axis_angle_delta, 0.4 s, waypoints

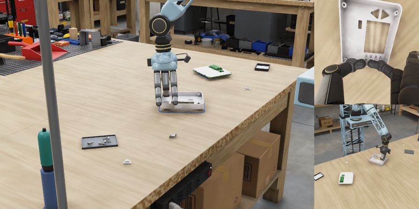R 747 38 46, -8 0 -100, -62 78 5, 4, tips 0 -14 158, 30 119 162, 0 13 160, -30 119 162. Camera -187 1253 602, 59 -72 -36, -78 -63 -1

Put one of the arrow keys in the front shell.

position: 0.0 0.0 0.3; rotation: 0.14 0.89 -0.43 0.1; gripper: 0.4; thumb: 0.0 0.0 0.0; index: 0.0 0.6 -0.5; middle: 0.0 0.0 0.0; ring: 0.0 0.5 -0.4
